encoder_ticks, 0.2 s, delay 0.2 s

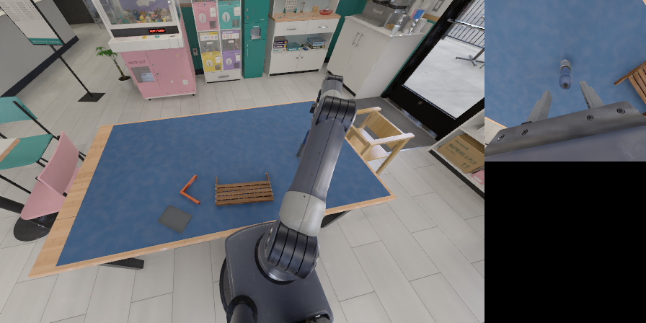R joints 35 66 31 0 83 87, 595 -373 260, 0 0 -100, -85 53 0, 58. Torso joints 578. Base. Camera 14 137 836, 59 -12 -80, -20 -98 0
2447,2795,2396,2053,2996,3041,58,578,0,0,2048

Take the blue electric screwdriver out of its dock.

2449,2824,2434,2053,2929,3039,58,578,0,0,2048
